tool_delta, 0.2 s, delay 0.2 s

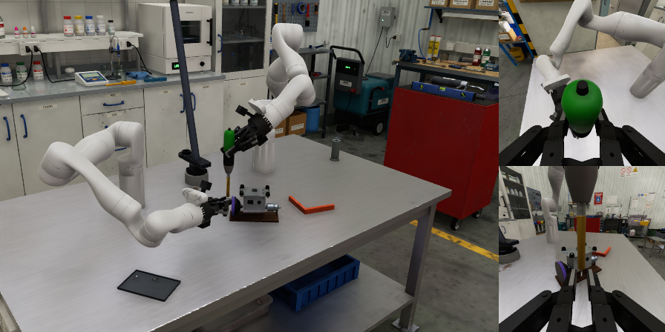R -60 665 1386, 57 9 81, 82 0 -58, 16. L -44 488 1408, -75 56 -35, -43 0 90, 34. Camera 804, 1 36 93, 100 -4 0

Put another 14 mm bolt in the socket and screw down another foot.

R497497458500493501495 L489512462500500500466
